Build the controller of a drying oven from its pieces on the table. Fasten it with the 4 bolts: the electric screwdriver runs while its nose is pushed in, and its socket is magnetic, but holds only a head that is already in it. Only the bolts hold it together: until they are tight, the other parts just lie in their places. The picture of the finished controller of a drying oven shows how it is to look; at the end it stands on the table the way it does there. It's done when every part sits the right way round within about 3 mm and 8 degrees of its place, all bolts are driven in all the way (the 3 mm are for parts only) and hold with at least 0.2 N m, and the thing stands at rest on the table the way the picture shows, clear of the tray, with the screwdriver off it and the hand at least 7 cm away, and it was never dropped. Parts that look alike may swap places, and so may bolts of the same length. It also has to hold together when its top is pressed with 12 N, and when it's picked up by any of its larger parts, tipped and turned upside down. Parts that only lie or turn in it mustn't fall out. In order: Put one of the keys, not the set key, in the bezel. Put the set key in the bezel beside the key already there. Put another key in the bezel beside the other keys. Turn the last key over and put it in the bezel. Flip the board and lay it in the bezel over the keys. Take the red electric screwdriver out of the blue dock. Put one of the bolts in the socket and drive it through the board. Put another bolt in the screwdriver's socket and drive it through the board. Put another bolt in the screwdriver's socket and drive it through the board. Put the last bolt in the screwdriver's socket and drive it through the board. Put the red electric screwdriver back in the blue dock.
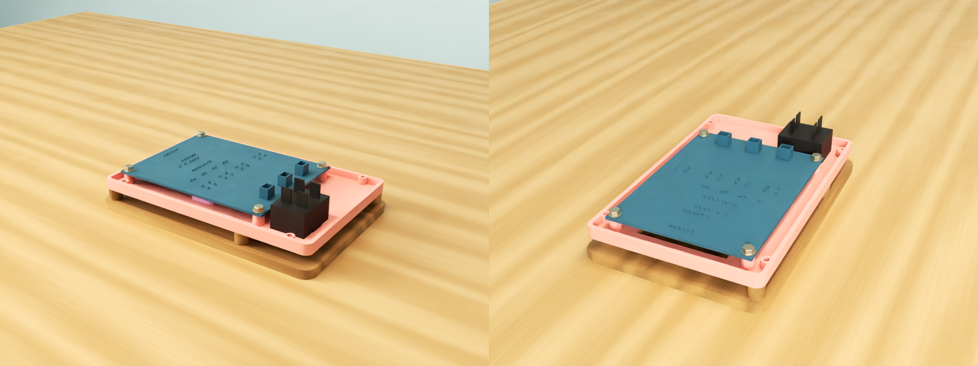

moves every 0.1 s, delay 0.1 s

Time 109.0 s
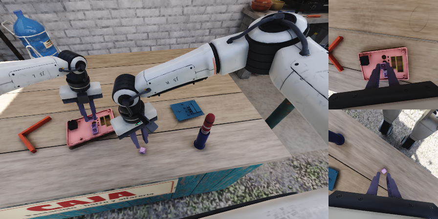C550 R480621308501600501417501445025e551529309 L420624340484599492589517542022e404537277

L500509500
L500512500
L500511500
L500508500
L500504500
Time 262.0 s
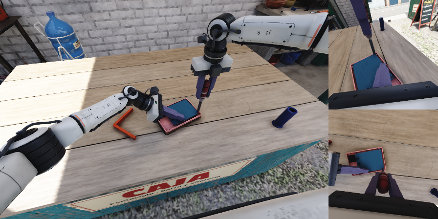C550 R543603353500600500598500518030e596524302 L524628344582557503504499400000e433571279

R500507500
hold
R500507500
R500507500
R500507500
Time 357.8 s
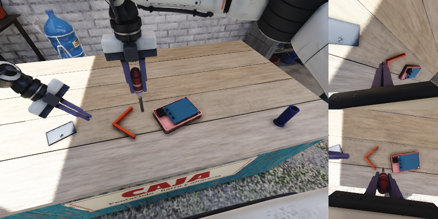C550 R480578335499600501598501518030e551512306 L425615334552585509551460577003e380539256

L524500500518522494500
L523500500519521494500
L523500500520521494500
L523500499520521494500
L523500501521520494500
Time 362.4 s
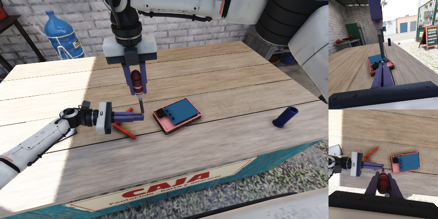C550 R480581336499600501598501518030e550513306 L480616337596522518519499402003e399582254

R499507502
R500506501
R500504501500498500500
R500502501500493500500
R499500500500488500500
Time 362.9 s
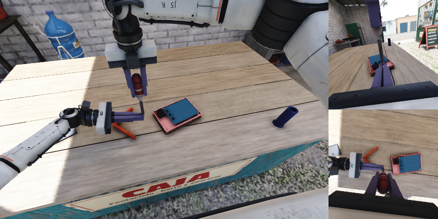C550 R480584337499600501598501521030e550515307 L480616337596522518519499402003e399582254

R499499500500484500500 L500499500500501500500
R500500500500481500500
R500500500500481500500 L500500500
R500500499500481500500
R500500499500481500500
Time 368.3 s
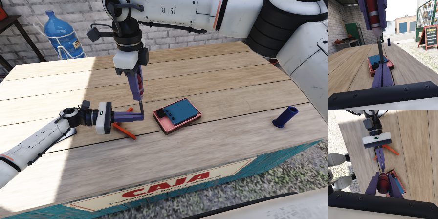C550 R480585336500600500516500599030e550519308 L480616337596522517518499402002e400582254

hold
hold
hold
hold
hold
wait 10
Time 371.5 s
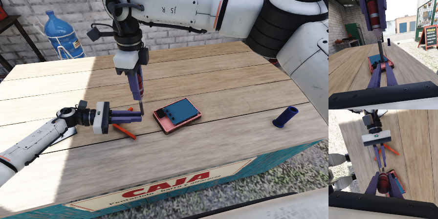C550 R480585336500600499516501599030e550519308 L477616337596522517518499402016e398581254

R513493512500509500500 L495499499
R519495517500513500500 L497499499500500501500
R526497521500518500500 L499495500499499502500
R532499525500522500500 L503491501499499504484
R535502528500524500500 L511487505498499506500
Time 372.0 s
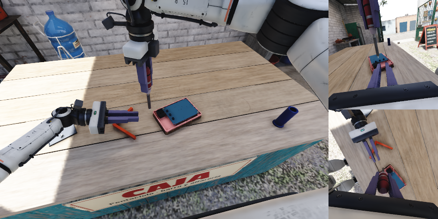C550 R489582344499600499537501593030e556518308 L475614336596523518518499402016e396580252

R537505530500525499500 L518484508497498508500
R537508530500525499500 L525484509496497511500e494476516
R537509529500525500500 L530486511496497514500
R538511528501525500500 L537493514495496515500
R538513527501525500500 L543501516495495515500
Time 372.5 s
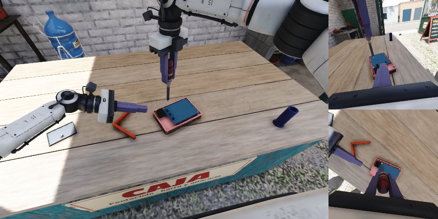C550 R509585359499600499575501566030e565521309 L486606340589541519523497403000e394569260

R536514525500524500500 L544510516495495515500
R532514523500522499500 L541516516496495515500
R525512520501518499500 L535521515496495515500
R518510515501514499500 L528524513497495513500
R512507509501509500500 L521524509498495511500
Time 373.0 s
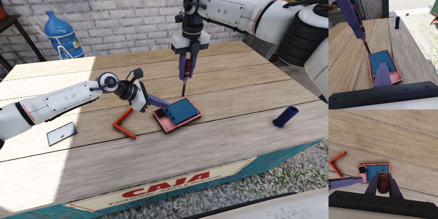C550 R527593372499600500596501528030e568526309 L509613349572566521532496405000e411557278

R506505505500505500500 L514521505498496509500
R503502502500503500500 L508515504499497506500
L504511503500499503500
L502505501500500502500
hold
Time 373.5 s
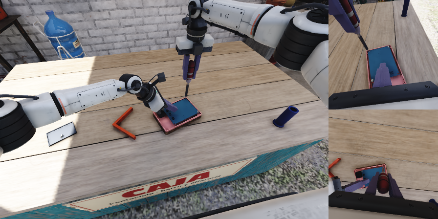C550 R530596375499600500598501518030e568527310 L516623352560576523537499407000e425554283

hold
hold
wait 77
R500500500
R500502500
R500504500
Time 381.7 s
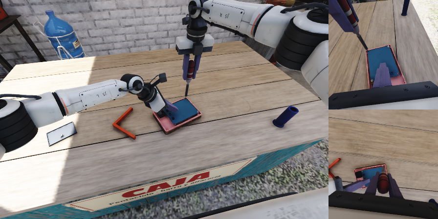C550 R530595375499600500598501518030e568527310 L516623352560577523537499407000e425554283

R500505500
R500505500 L500501501
R501503500 L501503501
R501502500 L501505500
R500502500 L501506501
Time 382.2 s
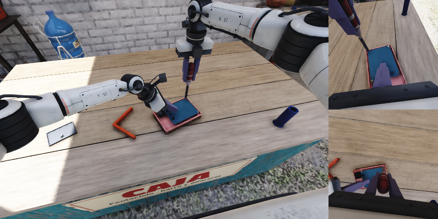C550 R531598375499600500598501518030e568529310 L516624352560577523537499407000e426555283

R499502500 L501507501
R499502500 L501507501
R500502500 L501506501
R500501500 L501504501
R500500500 L500503500
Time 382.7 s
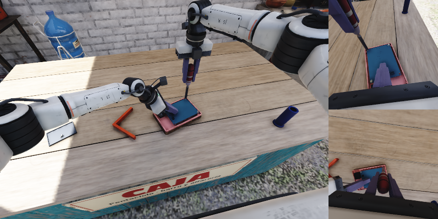C550 R530600375500600500598500518030e568529310 L517627353560577523537499407000e428557283

R500500500 L500503500
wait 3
R500501500
R500503500
R500504500
R500505500
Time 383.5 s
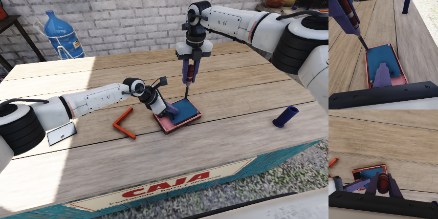C550 R531600375499600500598500518030e568530310 L517627353560577523537499407000e428557283

R500506500
R500506500
R500507500
R500507500
R500507501
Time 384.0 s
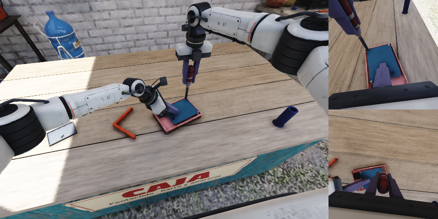C550 R531601375500600500598500518030e568530310 L517627353560577523537499407000e428557283

R500507501
R500507501
hold
R499507501
hold
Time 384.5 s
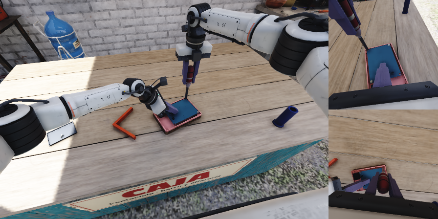C550 R531602376500600500598500518030e568531310 L517627353560577523537499407000e428557284

R499508500
hold
hold
hold
hold
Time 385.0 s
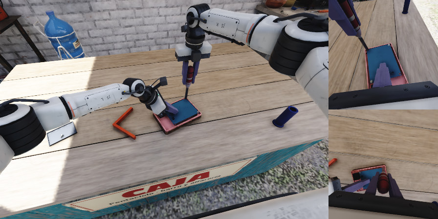C550 R531602376500600501598500518030e567531310 L517627353560577524538499407000e428557284

R500508500
hold
R500508500
hold
R499508500
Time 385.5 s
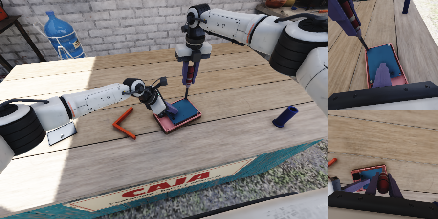C550 R531602376500600501598500518030e568531310 L517627353560577524538499407000e428557284

R499509500
hold
hold
hold
hold
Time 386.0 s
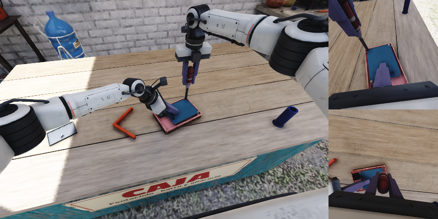C550 R531602376500600501598500518030e568531310 L517627353560577524538499407000e428557284

R500509500
hold
hold
hold
hold
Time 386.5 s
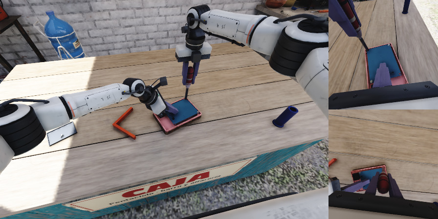C550 R531603376500600501598500518030e568531310 L517627353560577524538499407000e428557284

hold
R499509500
hold
hold
hold
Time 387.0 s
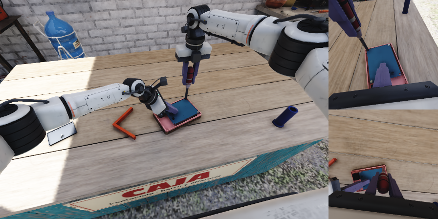C550 R531603376500600501598500518030e568531310 L517627353560577524538499407000e428557284

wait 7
R499507500
R500505500
R500501500
R500496500
R500492499
R500487499
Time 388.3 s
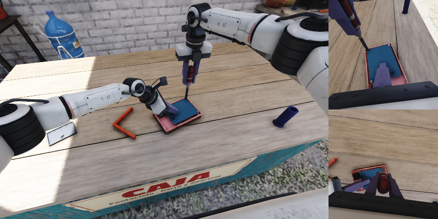C550 R531601375500600501598500518030e568530310 L517627353560577523537499407000e428557283

R499480499
R499481499 L500502500
R499486500 L498498500
R500490500 L496493499500500500514
L493486497500500500511
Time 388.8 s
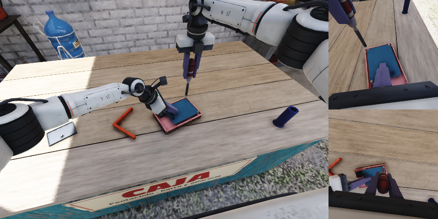C550 R530593375499600500598501518030e568526309 L516626353560577523537499407000e427557283

L491482497
L491484498
L494490498
L497495498
R500499500
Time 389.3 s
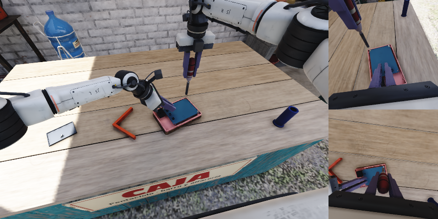C550 R530592375499600500598501518030e568526309 L513619352560577523538499407011e421552283

hold
L500501500
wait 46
R499498498 L498497499500499500500
R496495496 L496494497499498500500
R491491491 L491489494497497501500
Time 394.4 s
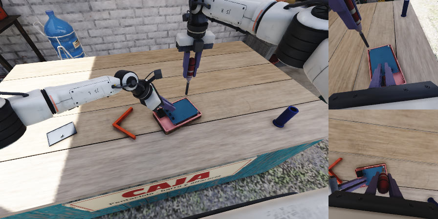C550 R530592374499600500598501518030e568526309 L512619351560577523538499407011e421552283

R485487485 L485483492496496502500
R479484479 L479477490494494502500
R475483474 L472475486492493502500
R471483469 L467474483491491502500
R467484466 L462475481491490503500
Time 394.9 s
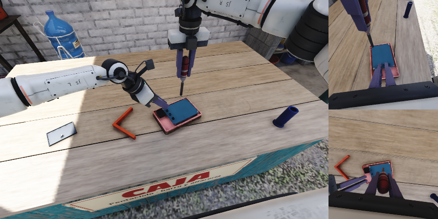C550 R521586366500600501598500518030e570521308 L503609347555581522547492412011e411543281

R464485465 L458476480491490503500
R463486465 L454478480491490503500
R463487464 L453480479491489504500
R463489462 L454483477491489504500e474480477
R464492464e481490498 L454485476491489504500
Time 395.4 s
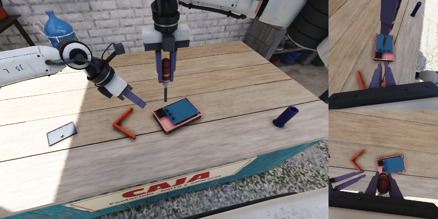C550 R501578347500600501598500518030e566516308 L479596336546587519564482425011e395531271

R467494468 L452485477491489504500
R472497472 L452487477492489504500
R478499476 L453490476492489504500
R484499483 L453491476492489504500
R489501489 L452491477492488504500
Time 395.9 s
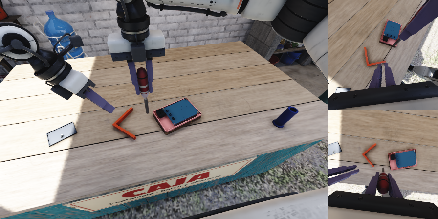C550 R485576330499600501598500518030e556512307 L453589324536592515580478444011e381524256

R494501494 L451492476493488505500
L450494475493488505500
L450497475493488505500
L451499475493488505500
L451502476494488505500e490501471
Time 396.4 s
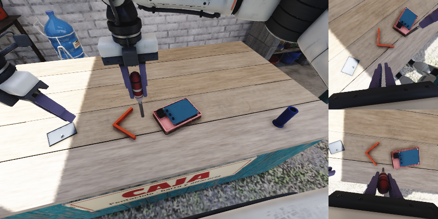C550 R481576327499600500598501518030e554512307 L426586311525596510592479467011e371524239

L451503477495488505500
L451506476495488505500
L451511476495487506500
L453516477495487506500
L455521478495488506500
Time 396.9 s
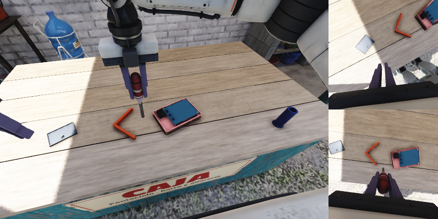C550 R481577327499600500598501518030e554513307 L399589298515599506599486491011e367527222

L460526480496488506500
L465529481497488506500
L472528485497490505500
L479524490498492504500
L487519494499494503500
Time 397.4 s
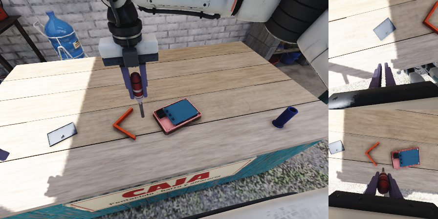C550 R482577327499600500598501518030e554513307 L378603288504600501599496514011e365533212

L493514497499496502500
L497508499
hold
hold
hold
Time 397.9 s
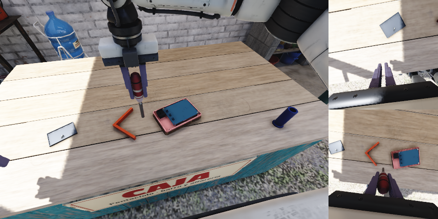C550 R481577327499600500598501518030e554513307 L375609286501600500598499520011e365534212

hold
hold
L500500500
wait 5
R501500500 L500500501 B500500495
R506500501500501500500 L504500507500501501500 B500500482
R516499503500504500500 L511500517500504501500 B500500464
R525499505500506500500 L517499526500506500500 B500500449
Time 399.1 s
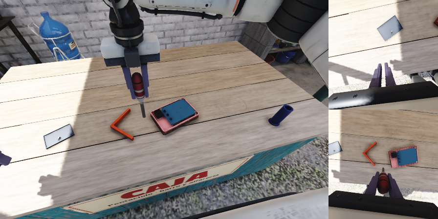C550 R483577328500600501599500517030e554513308 L376610288501600500598499519011e366533211

R527499505499506500500 L519499528500506500500e504492531 B500500442
R520499502499505500500 L514499521500505500500 B500500442
R509499500500502500500 B500500449
R496499498500499500500 L497501495501499500500 B500500463
R483499497500496499500 L488501482501496500500 B500500482
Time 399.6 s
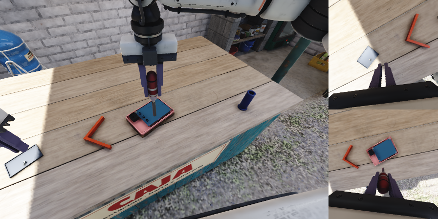C550 R493577329499600500600501509030e564512307 L382609298501600499599499511011e366531223

R474499496500494499500 L482500473500494500500
R473499495501494500500 L481500473500494500500
R482499497501496500500 L488500481500495500500
R492499499500498500500 L496500491
L499500497
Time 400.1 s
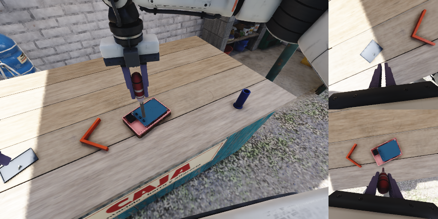C550 R482577327500600500598500518030e555513307 L375609287501600500598499520011e365533213

L499500499500500500500
hold
hold
R499500500
R500499500
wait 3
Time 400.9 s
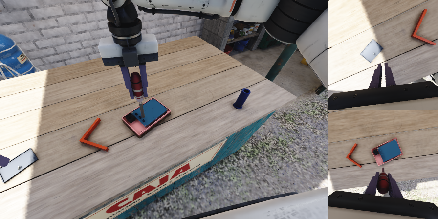C550 R482577327500600500598500518030e554513307 L374609286501600500598499520011e365533212

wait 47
R498499496 L498502501498500500500
R496499492 L496504501496500499503
R494499486 L493509502493500498500
R492500480 L489515502491500498500
R488502475 L486520502487500498500
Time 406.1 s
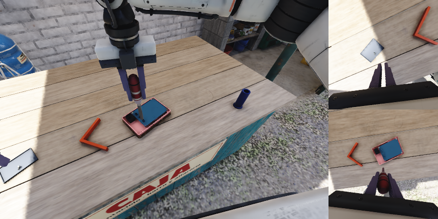C550 R480577324500600500598500518030e553512306 L373611287502600494598499521011e366533217

R486504472 L483523502484500497503
R487505474 L483525503484501497495
R490505479 L485524502484501497500
R493503485 L488519501486500498500
R496502491 L490515501489500499505
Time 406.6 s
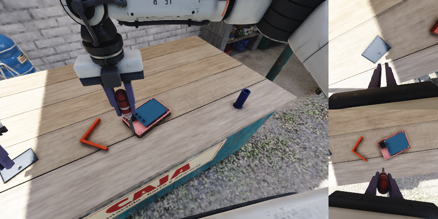C550 R474579311500600501598500518030e549512306 L365624288508594465598499520014e372536241

R498501495 L493511501493500499500
R499500498 L496507501496500499500
L498503500498500500500
hold
hold
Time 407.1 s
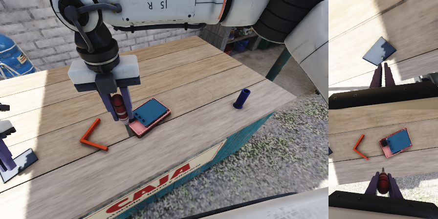C550 R472580308499600500598501518030e548512305 L362630288511588454598499520009e379543253

hold
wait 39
L500501500
L501503501500498500500
L501506501500496500500
L501509500500494500500
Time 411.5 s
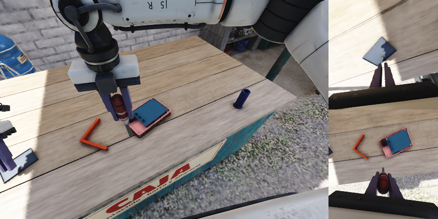C550 R472580308499600500598501518030e548512305 L362630289511588454598499521009e379543253

L501511500500494500500
L501510501
L500508501
L500505500
L500503500500499500500
